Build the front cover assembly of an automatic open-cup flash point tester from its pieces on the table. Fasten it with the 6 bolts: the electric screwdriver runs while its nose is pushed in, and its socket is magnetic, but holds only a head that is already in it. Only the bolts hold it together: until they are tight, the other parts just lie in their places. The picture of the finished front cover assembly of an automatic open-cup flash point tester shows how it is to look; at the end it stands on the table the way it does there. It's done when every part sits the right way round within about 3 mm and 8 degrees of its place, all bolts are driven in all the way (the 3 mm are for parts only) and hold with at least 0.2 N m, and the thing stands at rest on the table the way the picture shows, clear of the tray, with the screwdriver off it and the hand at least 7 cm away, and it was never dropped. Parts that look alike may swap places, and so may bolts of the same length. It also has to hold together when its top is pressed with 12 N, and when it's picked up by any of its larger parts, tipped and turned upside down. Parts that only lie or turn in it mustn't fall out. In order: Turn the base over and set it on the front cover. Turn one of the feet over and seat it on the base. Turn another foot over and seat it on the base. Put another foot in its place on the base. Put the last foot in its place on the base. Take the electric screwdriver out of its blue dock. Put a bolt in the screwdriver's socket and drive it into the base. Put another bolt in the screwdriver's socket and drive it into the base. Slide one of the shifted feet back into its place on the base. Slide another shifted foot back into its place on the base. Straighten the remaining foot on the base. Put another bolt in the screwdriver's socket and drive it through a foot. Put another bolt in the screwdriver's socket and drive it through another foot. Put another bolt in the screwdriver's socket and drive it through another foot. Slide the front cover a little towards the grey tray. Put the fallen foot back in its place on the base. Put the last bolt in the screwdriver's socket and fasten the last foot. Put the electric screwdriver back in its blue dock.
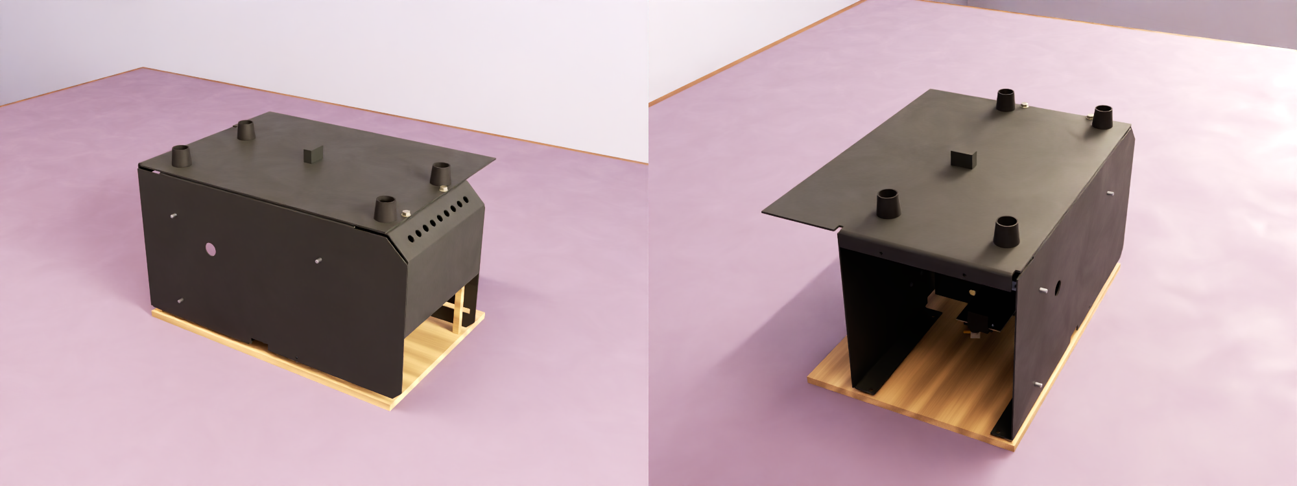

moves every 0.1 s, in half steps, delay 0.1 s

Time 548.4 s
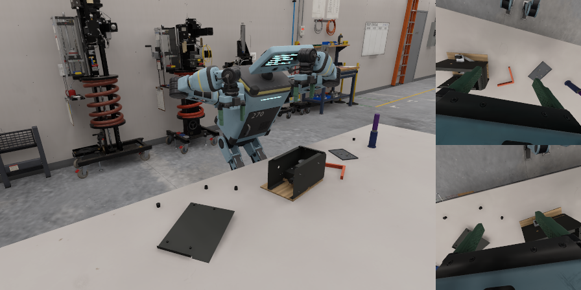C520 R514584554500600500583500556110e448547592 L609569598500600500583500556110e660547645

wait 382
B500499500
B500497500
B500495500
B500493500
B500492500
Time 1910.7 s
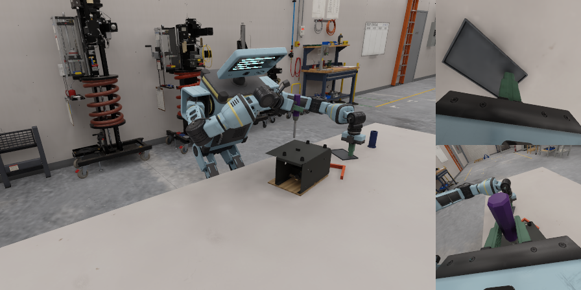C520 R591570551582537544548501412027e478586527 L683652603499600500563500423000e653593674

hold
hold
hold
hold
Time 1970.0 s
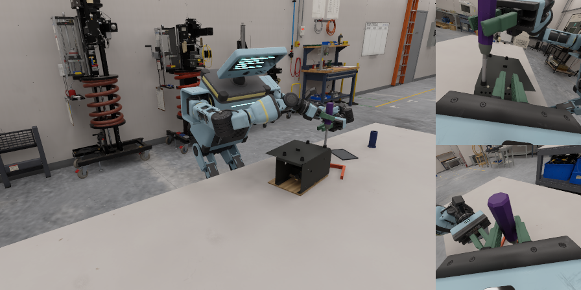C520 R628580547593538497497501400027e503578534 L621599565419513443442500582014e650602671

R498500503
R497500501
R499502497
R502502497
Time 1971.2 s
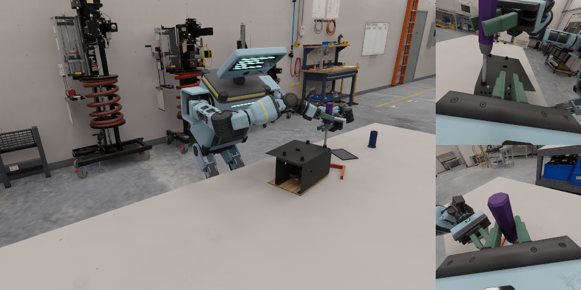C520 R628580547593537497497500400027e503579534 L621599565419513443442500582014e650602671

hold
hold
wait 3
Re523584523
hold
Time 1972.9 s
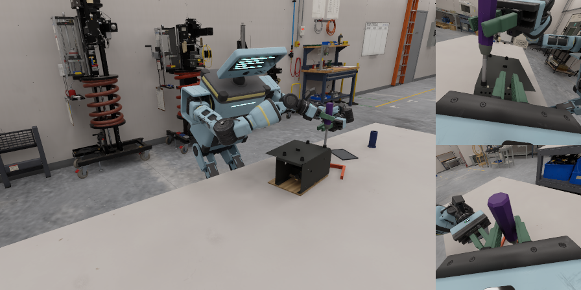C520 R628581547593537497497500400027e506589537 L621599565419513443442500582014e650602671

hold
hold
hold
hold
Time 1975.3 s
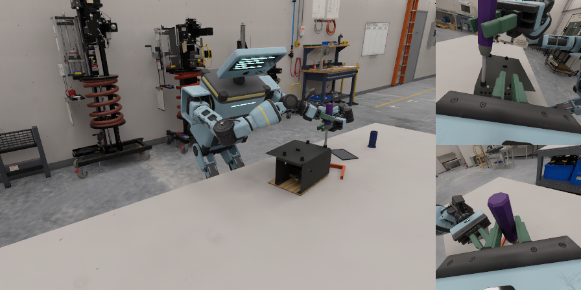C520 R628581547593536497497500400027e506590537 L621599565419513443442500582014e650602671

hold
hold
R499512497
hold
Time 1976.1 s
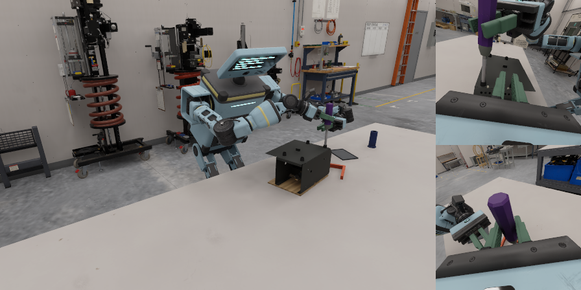C520 R628581547593536497497500400027e506590537 L621599565419513443442500582014e650602671

hold
hold
hold
hold
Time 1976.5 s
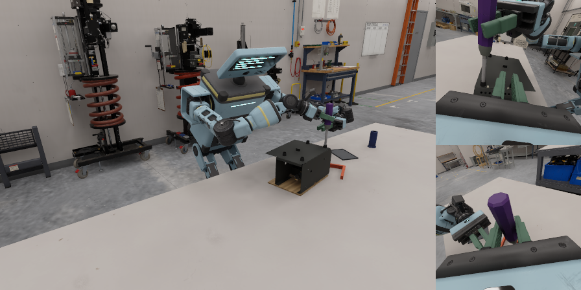C520 R628581547593536497497500400027e506590537 L621599565419513443442500582014e650602671

hold
hold
hold
Re530576540
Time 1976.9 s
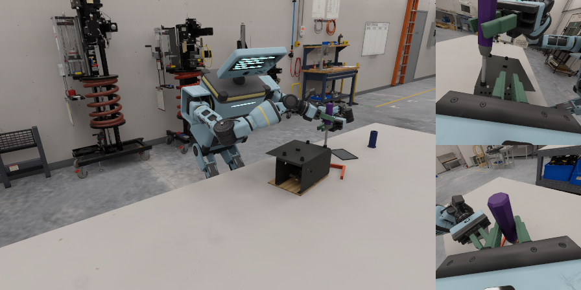C520 R628581547593536497497500400027e506590537 L621599565419513443442500582014e650602671

hold
hold
R501506496
R501502496
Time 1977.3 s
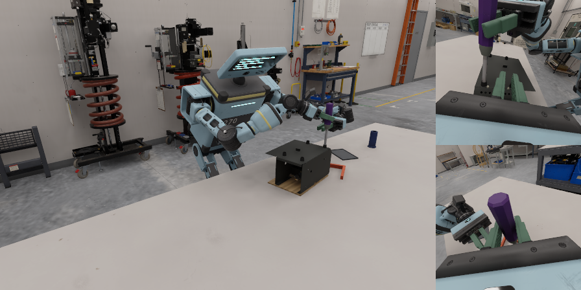C520 R628581548593537498497500400027e510599542 L621599565419513443442500582014e650602671

R501496496
hold
hold
hold
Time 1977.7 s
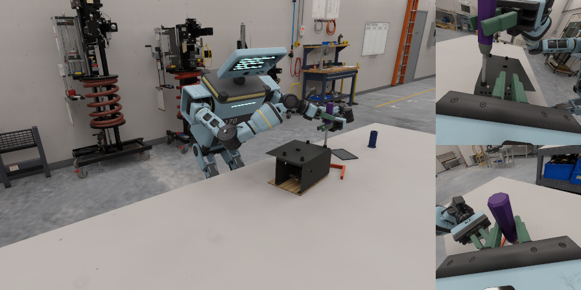C520 R628580547593537498497500400027e510598542 L621599565419513443442500582014e650602671

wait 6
R503500499
hold
R501502503
R497500501
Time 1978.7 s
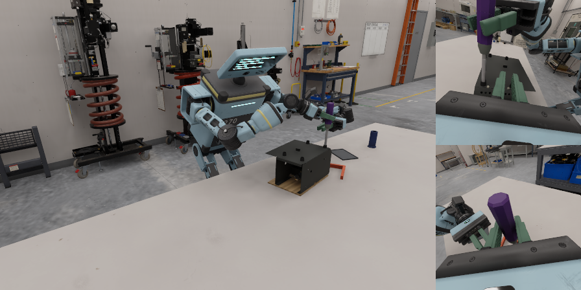C520 R628580547593538497497500400027e511598542 L621599565419513443442500582014e650602671

hold
R499500497
R504500498
R504500501
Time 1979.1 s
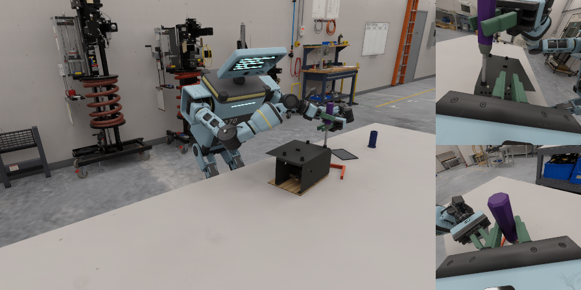C520 R628580547593538498497501400027e510598542 L621599565419513443442500582014e650602671

R501500506
R498500503
R496500499
R499500497
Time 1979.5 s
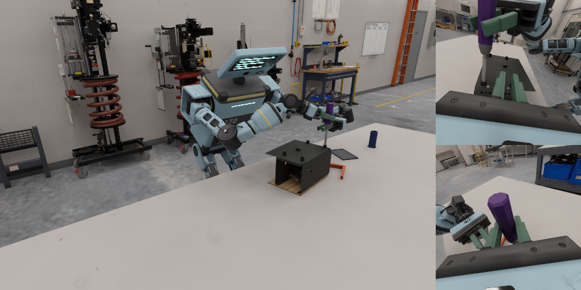C520 R628580547593538497497500400027e511598542 L621599565419513443442500582014e650602671

R502502497
hold
R502500501
hold
hold
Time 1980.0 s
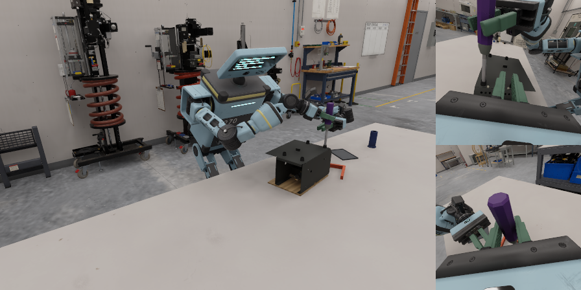C520 R628581547593538497497500400027e511598542 L621599565419513443442500582014e650602671

hold
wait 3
Re504512508
hold
hold
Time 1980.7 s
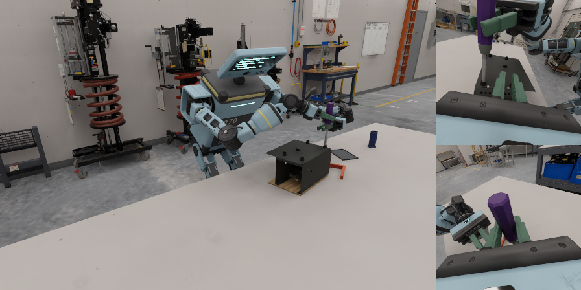C520 R628581547593538497497500400027e511599543 L621599565419513443442500582014e650602671

hold
R500504500
R500506500
hold
R503508499
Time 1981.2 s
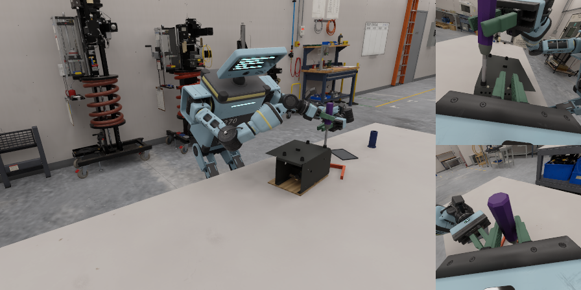C520 R628581547593537497497500400027e511600543 L621599565419513443442500582014e650602671

hold
R503508499
hold
R501510498
hold
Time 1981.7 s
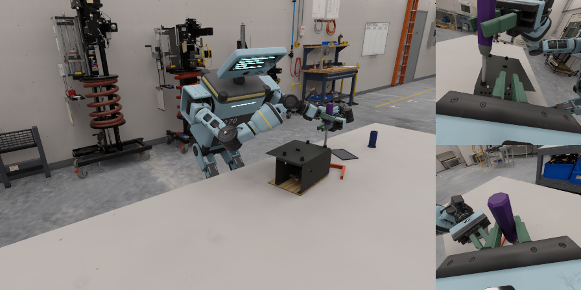C520 R628581547593538497497500400027e511600543 L621599565419513443442500582014e650602671

hold
R503508499
hold
hold
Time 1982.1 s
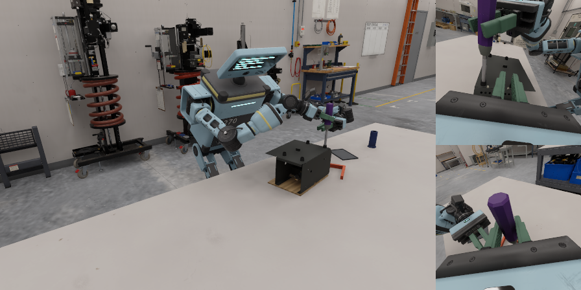C520 R628581547593537497497500400027e511600543 L621599565419513443442500582014e650602671

R503510499
hold
hold
hold
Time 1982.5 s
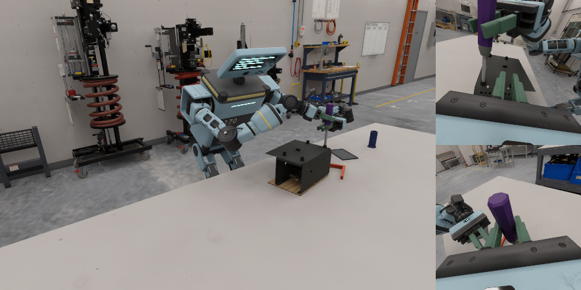C520 R628581547593537497497500400027e511600543 L621599565419513443442500582014e650602671

hold
hold
R503510499
hold
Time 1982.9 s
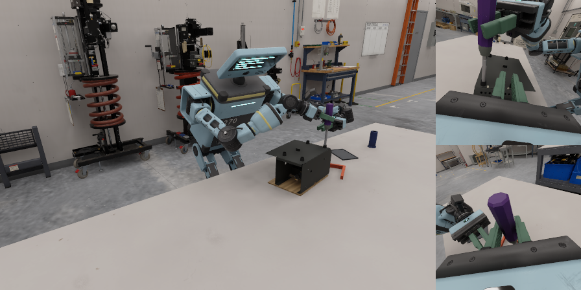C520 R628581547593538497497500400027e511600543 L621599565419513443442500582014e650602671

hold
hold
hold
R501510498
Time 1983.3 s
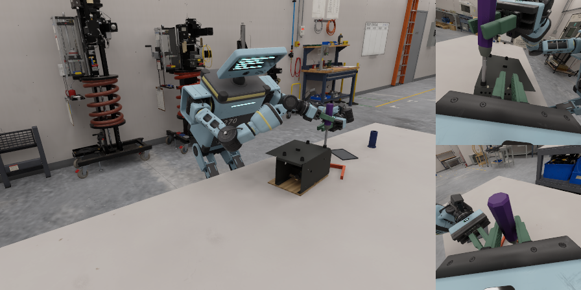C520 R628582547593538497497500400027e511600543 L621599565419513443442500582014e650602671

hold
hold
hold
R503510499
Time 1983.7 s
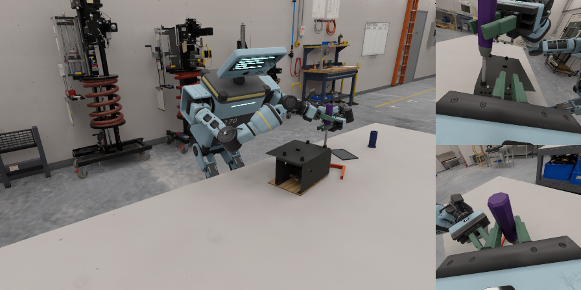C520 R628582547593537497497500400027e511600543 L621599565419513443442500582014e650602671

hold
hold
R503510499
hold
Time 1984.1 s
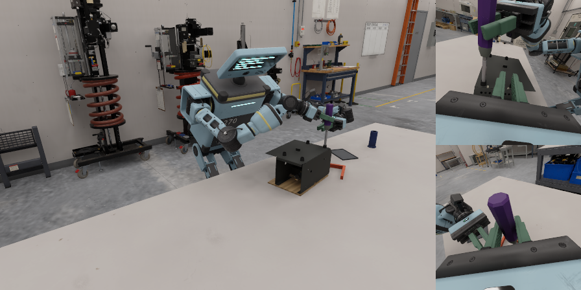C520 R628582547593537497497500400027e511601543 L621599565419513443442500582014e650602671

hold
R503510499
hold
hold
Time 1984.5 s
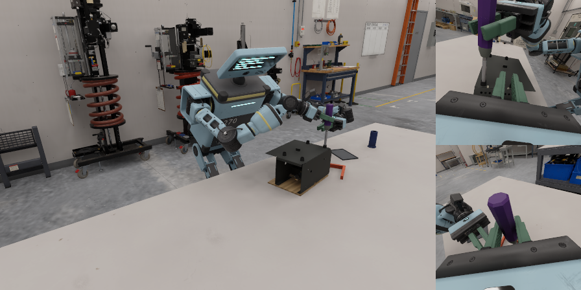C520 R628582547593537497497500400027e511601543 L621599565419513443442500582014e650602671

R503510499
hold
hold
R503510499
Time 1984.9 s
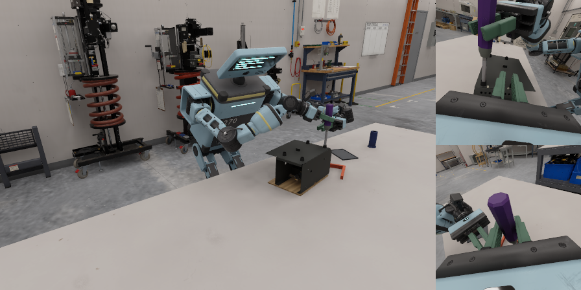C520 R628582547593537497497500400027e511601543 L621599565419513443442500582014e650602671

hold
hold
R501510498
hold
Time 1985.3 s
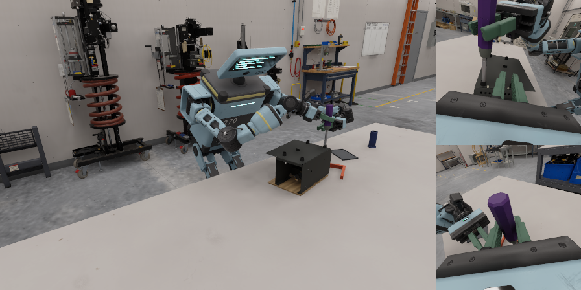C520 R628582547593537497497500400027e511601543 L621599565419513443442500582014e650602671

hold
hold
Re508514510
hold
